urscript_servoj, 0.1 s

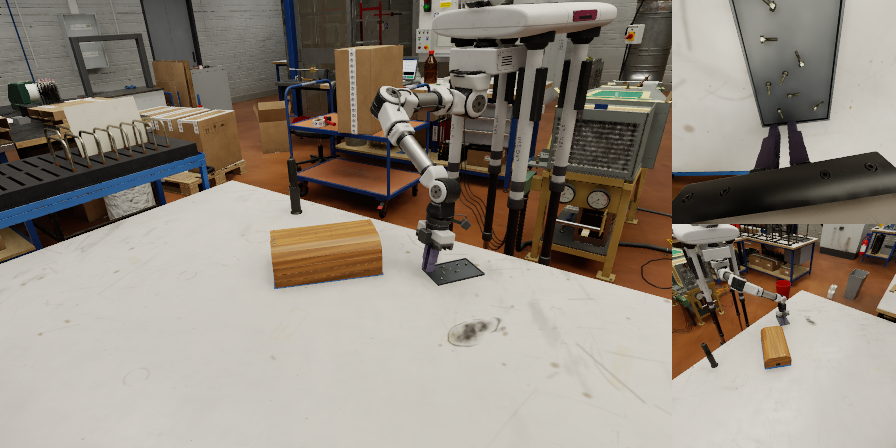R joints 5 99 -121 96 -95 60 -79, 697 300 27, 19 -3 -98, 15 99 0, 12. Torso joints 671. Base. Camera 1449 1051 661, -47 -77 -42, -84 54 -5
servoj([0.0879, 1.7296, -2.1081, 1.6711, -1.6664, 1.0491, -1.3741])
rq_move(227)
set_torso([0.671])
set_base([0.000, 0.000, 0.0000])

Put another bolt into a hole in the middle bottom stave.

servoj([0.0861, 1.7343, -2.1128, 1.7134, -1.6880, 1.0404, -1.3679])
rq_move(228)
